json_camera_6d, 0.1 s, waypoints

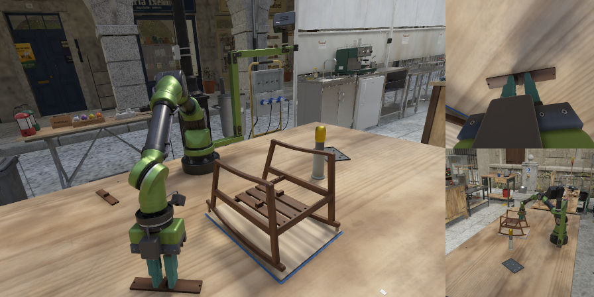R -117 263 462, 8 97 21, -99 5 15, 22. Camera 416, -9 -93 -35
{"arm": {"position": [-0.117, 0.263, 0.462], "rotation": [-0.135, 0.219, -0.966, -0.988, 0.047, 0.149], "gripper": 0.022}}

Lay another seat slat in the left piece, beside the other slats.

{"arm": {"position": [-0.117, 0.262, 0.462], "rotation": [-0.135, 0.225, -0.965, -0.988, 0.043, 0.148], "gripper": 0.000}}
